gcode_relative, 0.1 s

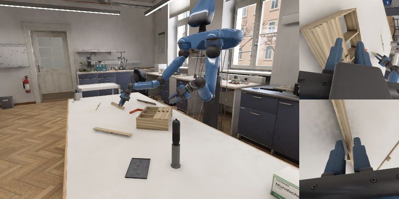R 738 -368 34, 47 -24 -85, 88 21 42, 19. L 546 354 218, 71 -43 -56, 21 -63 75, 26. Base. Camera 1129 1381 501, -37 -90 -23, -92 38 -2

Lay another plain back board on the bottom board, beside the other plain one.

T1 G91 G1 X0.0 Y0.0 Z0.0 A0.0 B0.0 C0.0 S18.8
